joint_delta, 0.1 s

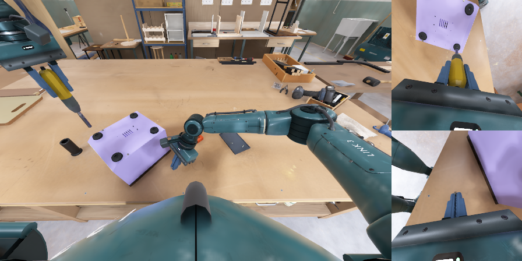R joints 77 13 -100 91 97 -57 122, 374 86 67, -21 40 -89, 77 63 10, 2. L joints 111 63 -87 89 100 -113 -96, 449 384 361, 0 0 -100, -83 56 0, 29. Torso joints 378. Base. Head 0 46. Camera 110 0 547, 69 0 -72, 0 -100 0

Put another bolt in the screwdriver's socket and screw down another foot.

R440568562523561556438498 L500501500501500500501471 B500500500 E500499
